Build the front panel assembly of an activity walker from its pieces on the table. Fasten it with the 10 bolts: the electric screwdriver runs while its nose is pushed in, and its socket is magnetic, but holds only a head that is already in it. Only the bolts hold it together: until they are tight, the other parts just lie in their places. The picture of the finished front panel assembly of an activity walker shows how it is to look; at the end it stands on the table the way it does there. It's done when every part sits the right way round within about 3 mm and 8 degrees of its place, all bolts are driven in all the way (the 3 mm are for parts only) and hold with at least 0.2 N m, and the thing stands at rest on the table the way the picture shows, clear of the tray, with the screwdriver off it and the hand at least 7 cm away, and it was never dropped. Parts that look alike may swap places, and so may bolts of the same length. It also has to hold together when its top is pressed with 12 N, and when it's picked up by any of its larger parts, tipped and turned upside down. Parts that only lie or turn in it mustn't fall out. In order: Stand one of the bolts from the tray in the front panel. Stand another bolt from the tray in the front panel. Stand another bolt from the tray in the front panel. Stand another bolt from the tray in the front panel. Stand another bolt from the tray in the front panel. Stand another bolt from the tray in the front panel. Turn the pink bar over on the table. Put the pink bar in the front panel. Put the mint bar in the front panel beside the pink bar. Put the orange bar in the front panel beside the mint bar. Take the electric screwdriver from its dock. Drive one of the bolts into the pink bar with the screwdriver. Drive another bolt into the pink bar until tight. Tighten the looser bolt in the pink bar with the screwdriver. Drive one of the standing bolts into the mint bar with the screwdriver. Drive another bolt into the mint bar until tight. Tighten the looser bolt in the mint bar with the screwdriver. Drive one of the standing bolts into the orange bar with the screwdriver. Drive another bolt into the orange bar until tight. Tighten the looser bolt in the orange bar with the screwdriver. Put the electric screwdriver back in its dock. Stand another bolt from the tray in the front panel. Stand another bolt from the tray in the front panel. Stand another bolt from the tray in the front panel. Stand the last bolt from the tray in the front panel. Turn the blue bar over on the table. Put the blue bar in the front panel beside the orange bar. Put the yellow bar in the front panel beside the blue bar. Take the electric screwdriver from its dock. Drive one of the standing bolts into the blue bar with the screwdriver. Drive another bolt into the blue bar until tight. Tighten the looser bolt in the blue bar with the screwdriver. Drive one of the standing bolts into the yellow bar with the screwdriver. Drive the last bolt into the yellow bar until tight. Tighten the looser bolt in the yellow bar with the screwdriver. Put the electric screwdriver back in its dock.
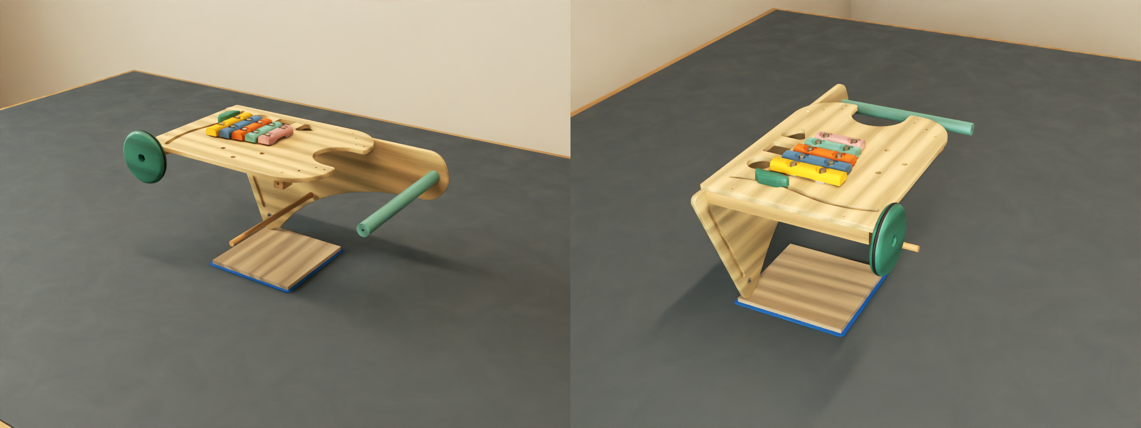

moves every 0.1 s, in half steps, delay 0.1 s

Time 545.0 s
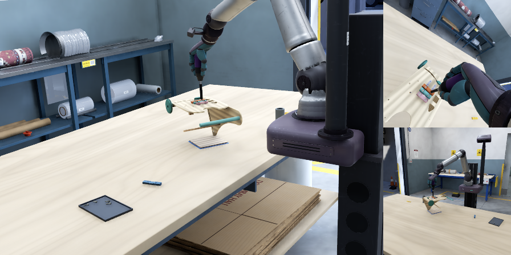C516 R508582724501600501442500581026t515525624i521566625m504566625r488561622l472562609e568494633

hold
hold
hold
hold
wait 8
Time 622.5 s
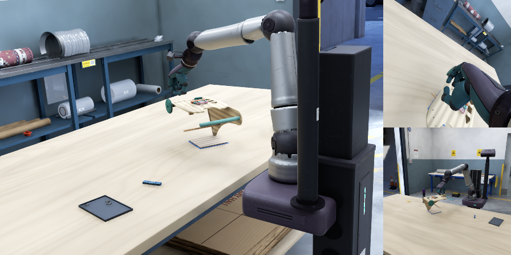C516 R485600701500600499434501575002t517534606i518559608m507543574r490540566l478539559e569534623

R441484381498450501500
R440484379498450501500
R441488381498450501500e507498493
R442498383500452500500
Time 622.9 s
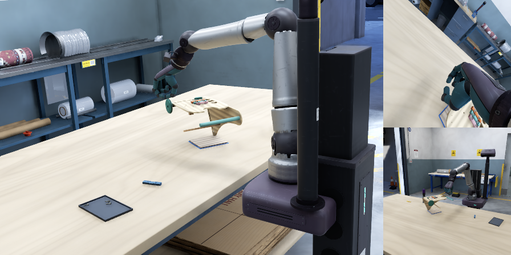C516 R475598680500600499415501553002t517534606i518559608m507543574r490540566l478539559e571532618

R441510385500452500500
R441524385498450501500
R445538388498450501500
R449550390498450501500
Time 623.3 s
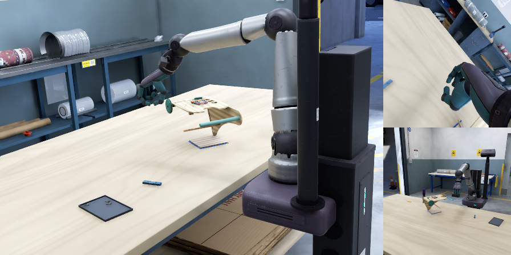C516 R463601658501600499402501522002t517534606i518559608m507543574r490540566l478539559e570533620

R451556393500452500500
R452560395500450500500
R451562396498450501500
R451566396498450501500e449538567
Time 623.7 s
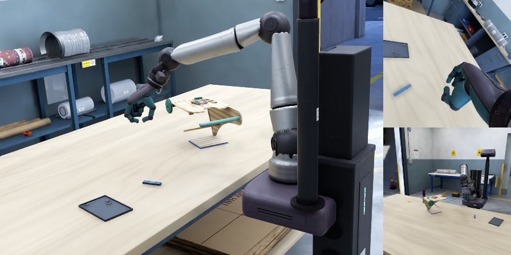C516 R455610642501600500400501496002t517534606i518559608m507543574r490540566l478539559e567535626

R449566397498452501500
R447566398500452500500
R447566398500452500500
R449566397500450500500
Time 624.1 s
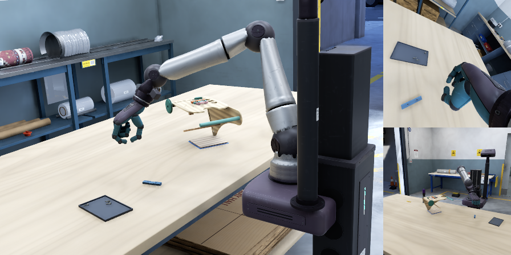C516 R446621624502600499406501467002t517534606i518559608m507543574r490540566l478539559e557542636

R449564394499450503500
R452564395499452503500
R453562399498454501500
R458560408500456500500
